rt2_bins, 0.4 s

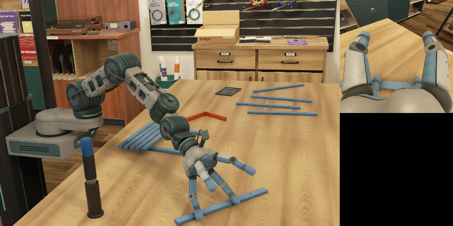R 826 -376 835, 69 -57 -46, -70 -33 -64, 160, tips 0 -94 157, 93 0 158, 0 93 157, -88 0 160. Base. Camera 1008 -1331 1400, -30 90 -32, 95 30 -5

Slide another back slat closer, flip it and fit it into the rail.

0 80 151 125 144 144 126 0 128 128 128 128 128 128 128 129 128 125 128 127 128 128 128
